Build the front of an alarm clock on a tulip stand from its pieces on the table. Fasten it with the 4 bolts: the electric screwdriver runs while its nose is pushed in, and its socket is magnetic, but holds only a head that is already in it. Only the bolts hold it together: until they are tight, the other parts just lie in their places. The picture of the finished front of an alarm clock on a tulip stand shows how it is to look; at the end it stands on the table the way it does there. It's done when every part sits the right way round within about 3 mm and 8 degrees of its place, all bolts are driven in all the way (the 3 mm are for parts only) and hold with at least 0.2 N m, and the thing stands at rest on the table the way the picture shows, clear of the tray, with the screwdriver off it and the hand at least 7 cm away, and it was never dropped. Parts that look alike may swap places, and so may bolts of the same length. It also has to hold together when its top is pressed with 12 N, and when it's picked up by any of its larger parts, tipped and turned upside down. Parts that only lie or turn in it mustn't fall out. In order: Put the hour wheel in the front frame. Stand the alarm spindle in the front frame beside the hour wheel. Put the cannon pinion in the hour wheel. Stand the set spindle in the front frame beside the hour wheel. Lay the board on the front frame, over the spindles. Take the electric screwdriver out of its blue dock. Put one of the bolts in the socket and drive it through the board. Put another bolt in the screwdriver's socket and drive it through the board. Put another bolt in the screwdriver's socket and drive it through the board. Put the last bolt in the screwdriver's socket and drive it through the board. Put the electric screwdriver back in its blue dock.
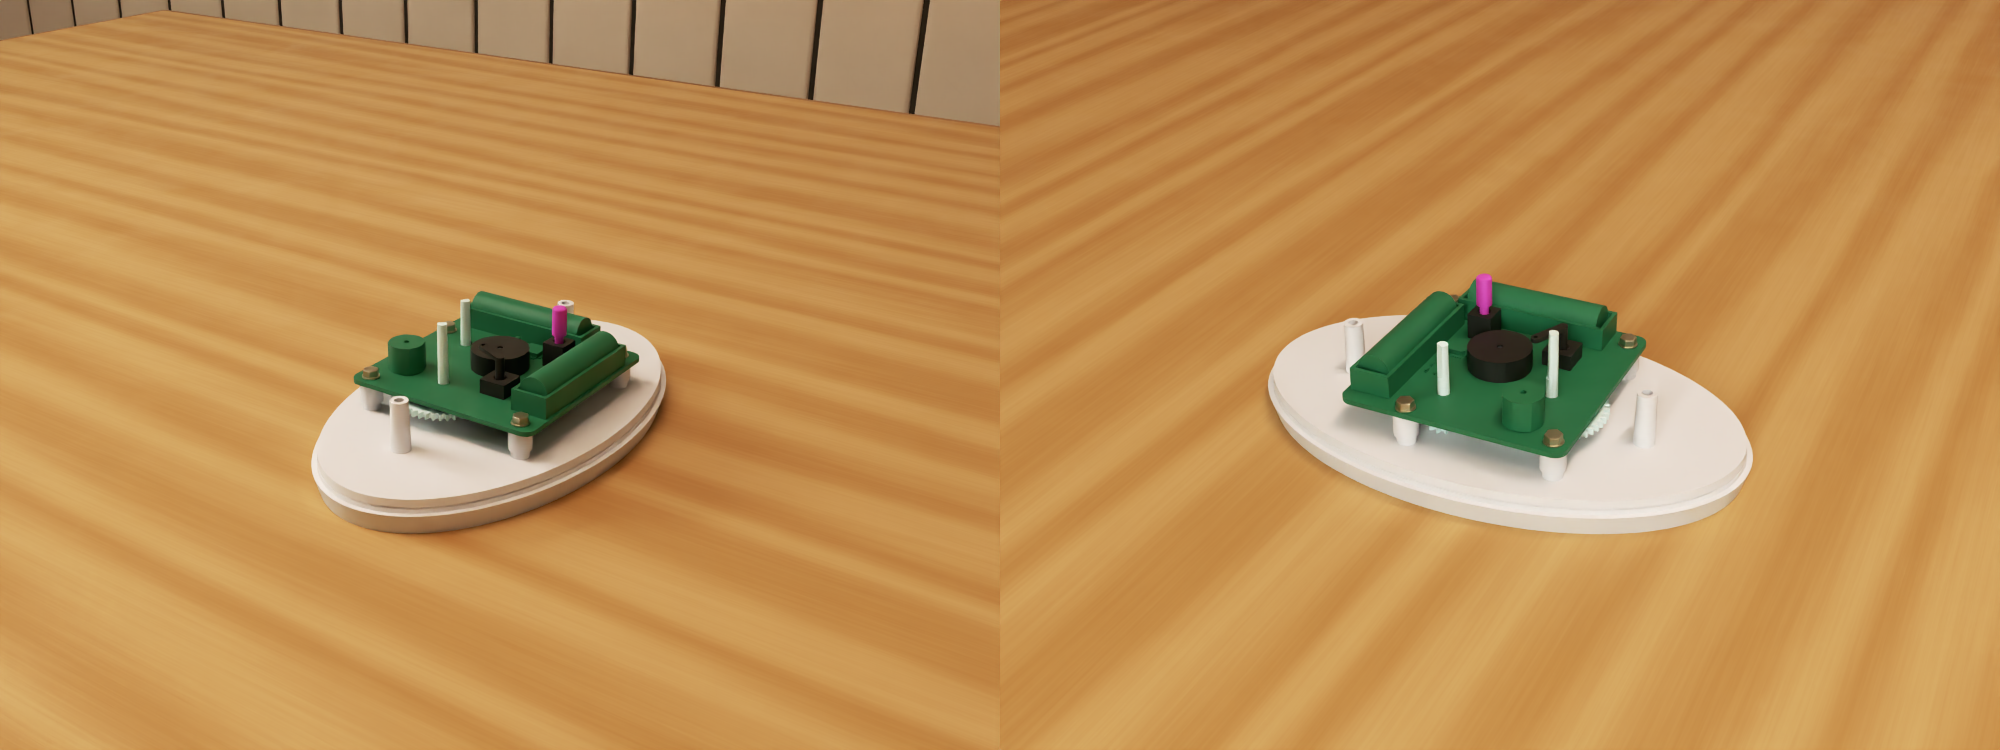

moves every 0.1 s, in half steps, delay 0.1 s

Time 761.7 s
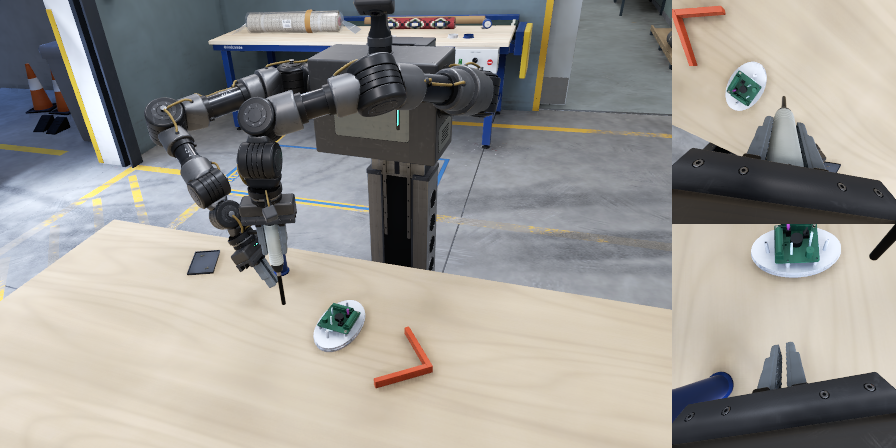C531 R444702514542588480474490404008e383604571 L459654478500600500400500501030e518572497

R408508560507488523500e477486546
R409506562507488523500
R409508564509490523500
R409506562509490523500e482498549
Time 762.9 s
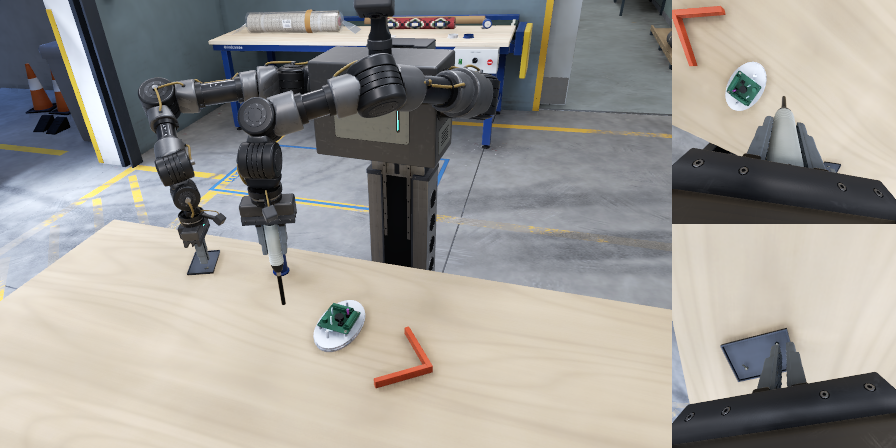C531 R391707549502600499500499400008e373601597 L459654478500600500400500501030e518572497

R491508506
hold
hold
hold
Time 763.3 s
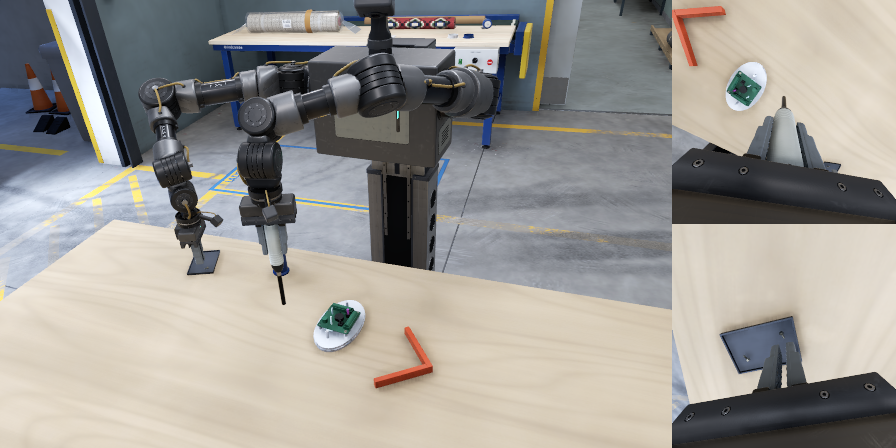C531 R389708551500600500501500400008e373602597 L459654478500600500400500501030e518572497

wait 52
R500502502
R500508502500502502500
R500516502
R502522502500504500500
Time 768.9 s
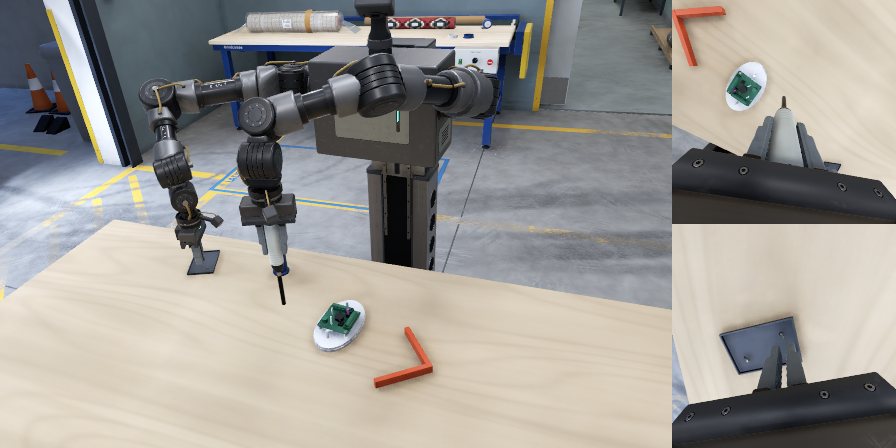C531 R389709551499600500500500400008e373603597 L459654478500600500400500501030e518573497

R500524502
R500522502500502500500
R500518502
R502514500
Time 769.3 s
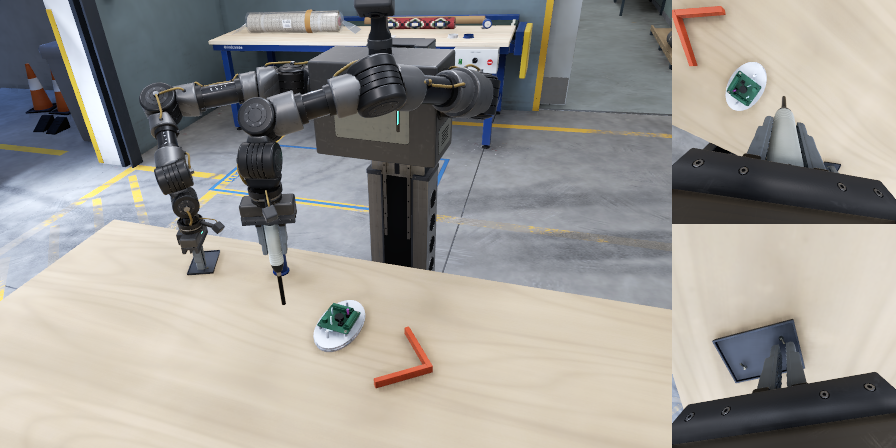C531 R389714551500600500498500400008e373606596 L459654478500600500400500501030e518573497

R502508500
hold
R502506500
R502506500500500500503
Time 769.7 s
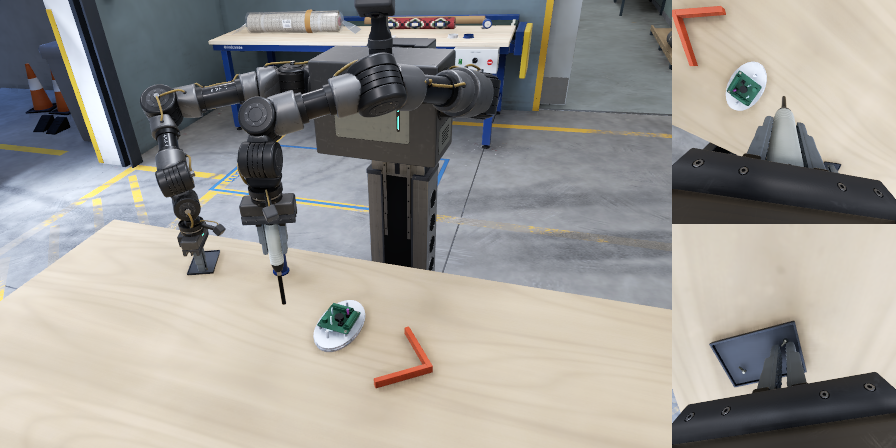C531 R389715551499600500498500400008e373606596 L459654478500600500400500501030e518573497

R502506500500500500503
R502506500500500500503
R504506499500500500497
R506506499
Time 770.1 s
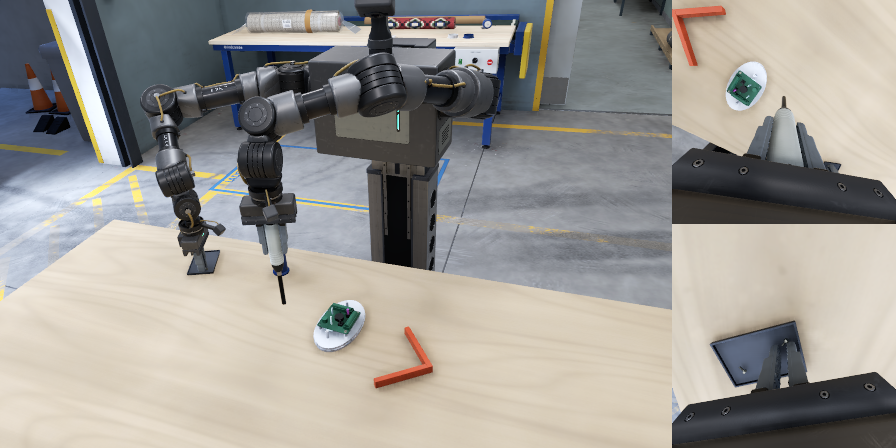C531 R389715551499600500498500400005e373606596 L459654478500600500400500501030e518573497

R506506501
R508506500502500500495
hold
hold
